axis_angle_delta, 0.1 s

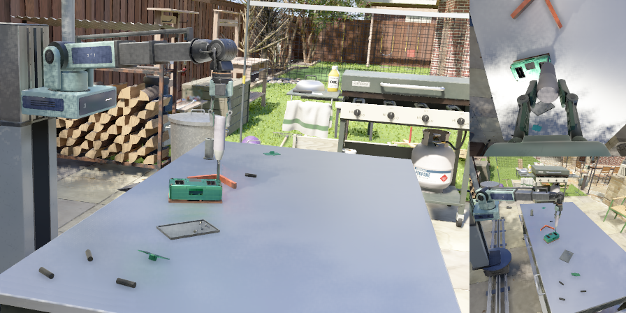R 731 -286 251, 1 0 -100, 99 16 1, 37. Base. Camera 1145 -2028 555, -20 95 -23, 98 21 5

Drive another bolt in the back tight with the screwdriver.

position: 0.0 0.1 0.1; rotation: -0.62 0.78 0.02 0.3; gripper: 0.1
base: 0.0 0.0 0.0
